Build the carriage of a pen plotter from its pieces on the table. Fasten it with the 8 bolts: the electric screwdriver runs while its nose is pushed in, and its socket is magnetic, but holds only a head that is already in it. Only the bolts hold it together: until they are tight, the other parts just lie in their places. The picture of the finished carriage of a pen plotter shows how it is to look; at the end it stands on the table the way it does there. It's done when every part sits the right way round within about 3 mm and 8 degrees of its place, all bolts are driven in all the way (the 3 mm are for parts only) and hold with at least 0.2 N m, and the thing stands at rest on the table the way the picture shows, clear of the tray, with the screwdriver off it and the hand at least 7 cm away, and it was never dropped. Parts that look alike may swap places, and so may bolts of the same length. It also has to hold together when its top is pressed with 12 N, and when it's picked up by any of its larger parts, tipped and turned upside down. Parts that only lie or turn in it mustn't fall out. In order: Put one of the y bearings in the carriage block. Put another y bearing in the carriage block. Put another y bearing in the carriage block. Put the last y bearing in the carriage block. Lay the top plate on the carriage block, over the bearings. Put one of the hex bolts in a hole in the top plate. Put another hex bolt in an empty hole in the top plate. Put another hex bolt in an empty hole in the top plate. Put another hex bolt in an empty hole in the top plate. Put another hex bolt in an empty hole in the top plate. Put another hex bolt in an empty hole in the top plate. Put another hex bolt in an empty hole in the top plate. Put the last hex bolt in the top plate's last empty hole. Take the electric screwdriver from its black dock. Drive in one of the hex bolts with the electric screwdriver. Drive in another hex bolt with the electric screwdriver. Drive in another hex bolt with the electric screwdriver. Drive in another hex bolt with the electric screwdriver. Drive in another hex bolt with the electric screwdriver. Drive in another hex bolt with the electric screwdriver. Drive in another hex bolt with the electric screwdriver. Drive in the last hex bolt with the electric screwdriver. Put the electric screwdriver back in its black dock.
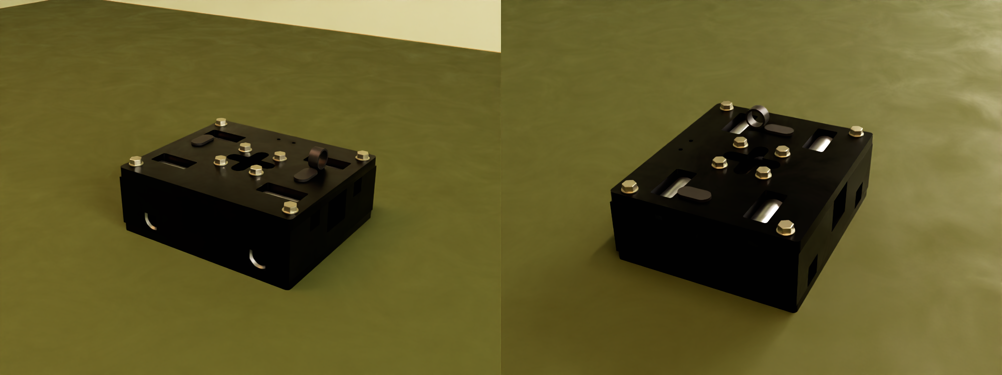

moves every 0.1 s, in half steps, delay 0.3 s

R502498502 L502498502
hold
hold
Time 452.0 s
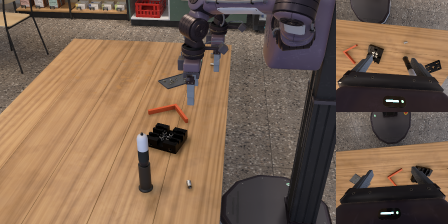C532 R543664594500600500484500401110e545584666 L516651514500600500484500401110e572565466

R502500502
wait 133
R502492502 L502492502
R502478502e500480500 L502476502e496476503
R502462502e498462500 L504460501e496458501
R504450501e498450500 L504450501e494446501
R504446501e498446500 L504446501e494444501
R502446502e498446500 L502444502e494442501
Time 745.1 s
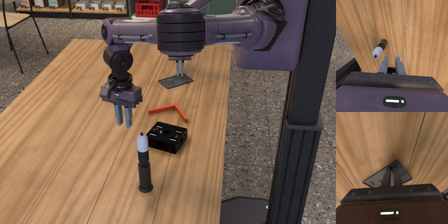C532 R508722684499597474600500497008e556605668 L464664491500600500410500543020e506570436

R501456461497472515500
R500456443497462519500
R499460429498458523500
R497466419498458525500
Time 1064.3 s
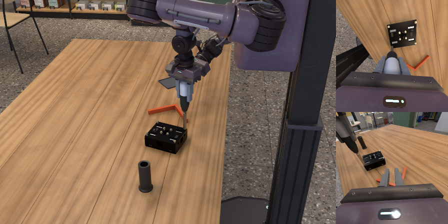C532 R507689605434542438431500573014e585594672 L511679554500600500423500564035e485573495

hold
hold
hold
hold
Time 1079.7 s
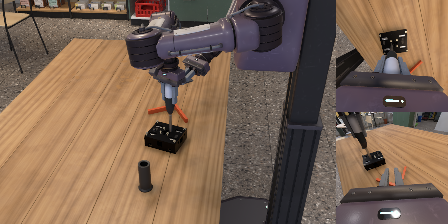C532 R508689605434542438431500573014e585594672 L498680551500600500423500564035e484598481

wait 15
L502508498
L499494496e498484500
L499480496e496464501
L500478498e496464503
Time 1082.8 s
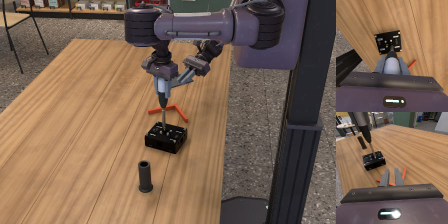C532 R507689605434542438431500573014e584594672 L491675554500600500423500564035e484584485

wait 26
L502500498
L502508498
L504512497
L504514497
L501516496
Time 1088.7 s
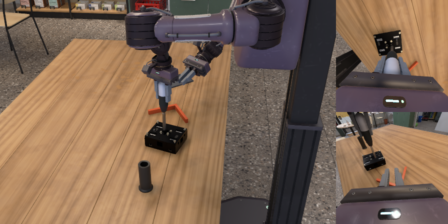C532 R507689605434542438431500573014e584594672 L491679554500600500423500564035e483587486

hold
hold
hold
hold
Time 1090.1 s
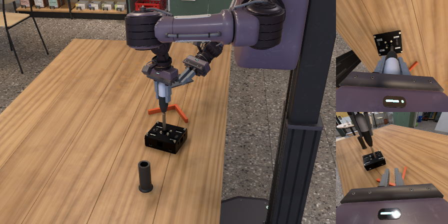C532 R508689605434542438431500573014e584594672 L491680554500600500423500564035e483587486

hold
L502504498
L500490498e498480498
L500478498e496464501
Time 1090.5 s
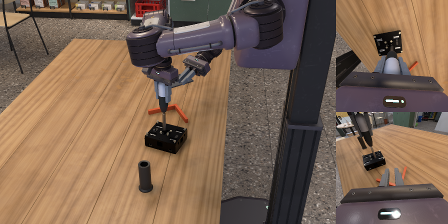C532 R507689605434542438432500573014e583594672 L491680554500600500423500564035e484598484

L500480498e496466503
L499482504e496470509
Re504502499 L493484518e496468523
L485484531e499462539
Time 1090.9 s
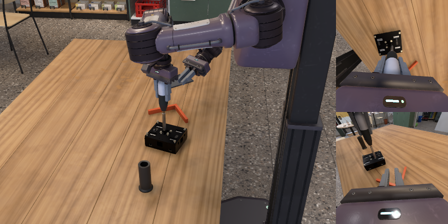C532 R507689606434542438432500573014e583593672 L491678554501600500423501564035e484594484

L477490543e501454551
L475498543e504460554
Re504504501 L483498532e505472540
L493498516
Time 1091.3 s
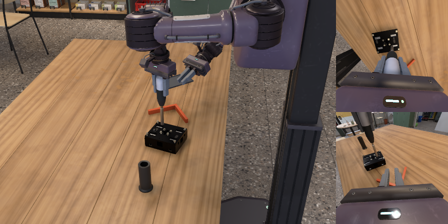C532 R507689605434542438431500573014e583593672 L489674558500600500423500564035e483587488

L498496502
L500494500
hold
hold
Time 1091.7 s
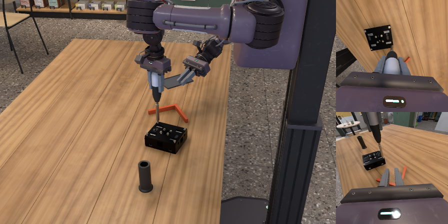C532 R508690605434542438431500573014e584594672 L485675566500600500423500564035e484581497

hold
hold
hold
hold
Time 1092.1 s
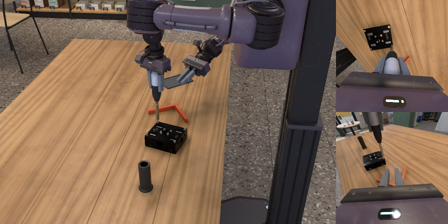C532 R507689605434542438431500573014e584594672 L485675566500600500423500564035e484581497

hold
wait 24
L502500498
L501508496
L501514496
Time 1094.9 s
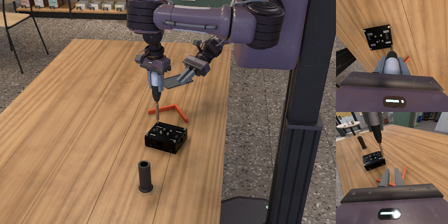C532 R507689605434542438431500573014e584594672 L485675566500600500423500564035e484581497

L502516498
L502516498
hold
hold
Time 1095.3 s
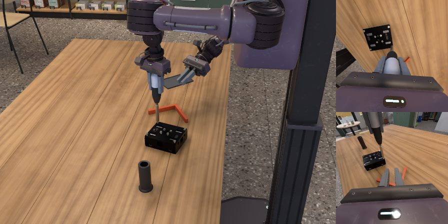C532 R507689605434542438431500573014e584594672 L485677566500600500423500564035e484582497

L502508498
hold
L502508498
hold
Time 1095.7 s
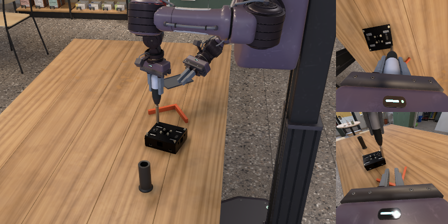C532 R507689605434542438431500573014e584594672 L485678566501600500423501564035e484583498

L501510496
hold
L502508498
L502508498
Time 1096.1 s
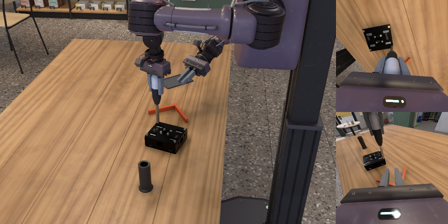C532 R508689605434542438431500573014e584594672 L485678566500600500423501564035e484583498

hold
hold
L502508498
hold
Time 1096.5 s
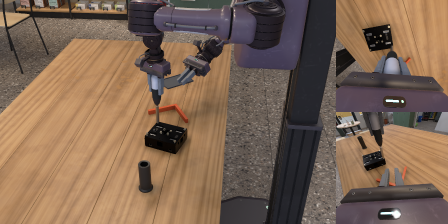C532 R507689605434542438431500573014e584594672 L485679566500600500423501564035e484583498

L502508498
L502510498
hold
hold
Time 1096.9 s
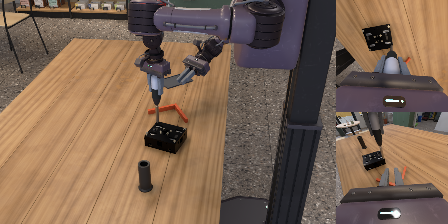C532 R507689605434542438431500573014e584594672 L485679566500600500423501564035e484583498

hold
hold
L501510496
hold
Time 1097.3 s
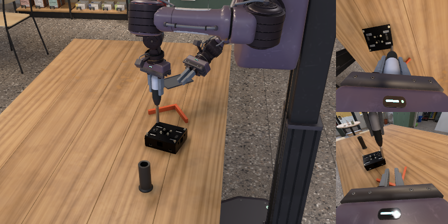C532 R508689605434542438431500573014e584594672 L485679566500600499423501564035e484583498

hold
L502510498
hold
hold
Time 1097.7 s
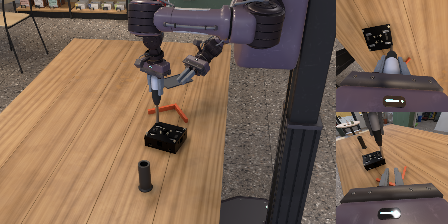C532 R508689605434542438431500573014e584594672 L485679566500600500423500564035e484583498

hold
hold
L502510498
hold
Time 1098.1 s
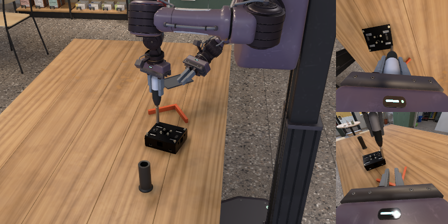C532 R507689605434542438431500573014e584594672 L485679566500600500423501564035e484584498

hold
hold
L502510498
hold
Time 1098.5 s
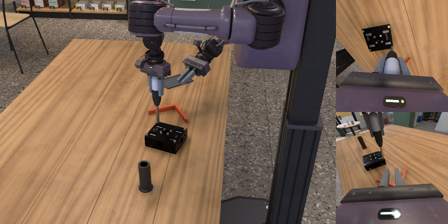C532 R508689605434542438431500573014e584594672 L485680566500600500423501564035e484584498

L502510498
hold
hold
hold
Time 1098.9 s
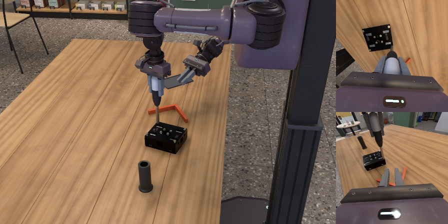C532 R508689605434542438431500573014e584594672 L485680566500600500423500564035e484584498

hold
Le506620477
hold
hold
hold
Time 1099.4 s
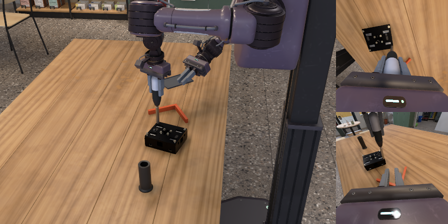C532 R508689605434542438431500573014e584594672 L485680566500600499423500564035e484584498

L502502498
L502486498e496476501
L502478498e494462501
L502482498
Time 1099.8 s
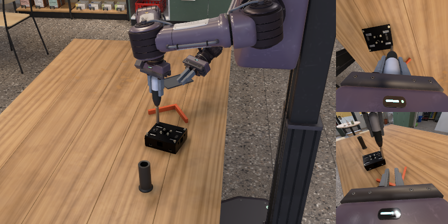C532 R507689605434542438431500573014e583594672 L485680566500600500423500564035e485598495

L501480492e498474498
L497478484
L491482471e498466480
Re494500499 L481488455e498456468
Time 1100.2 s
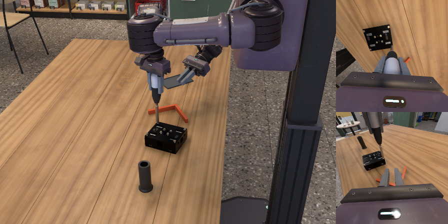C532 R507689606434542438432500573014e584594672 L485677566500600500423500564035e484593495

L473494444e498450458
L474496436e502452455
L475494442e505452460
L480500449e507464470
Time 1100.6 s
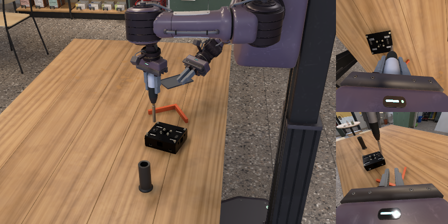C532 R507690605434542438431500573014e583593672 L481674559500600500423500564035e484585490

L487502464e505476483
L494502481
L499502492
hold
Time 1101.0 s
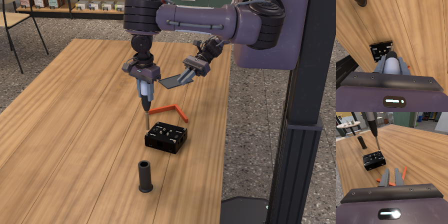C532 R507689605434542438431500573014e584594672 L476674547500600500423500564035e484576480

hold
hold
hold
hold
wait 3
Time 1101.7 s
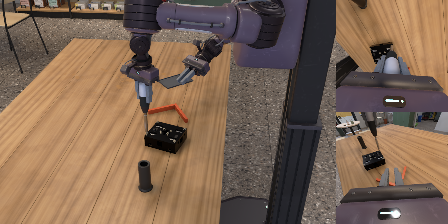C532 R507689605434542438431500573014e584593672 L475675546500600500423500564035e485575479

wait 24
L502498498
L501504496
L503512495
L503514495
L502516498
L502516498
hold
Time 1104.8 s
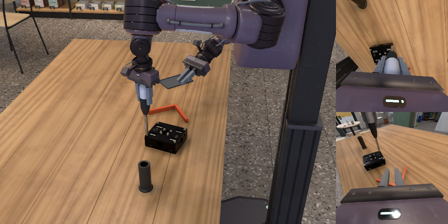C532 R507689605434542438431500573014e584594672 L475677545500600500423500564035e485576479

hold
L501508496
hold
L501508496
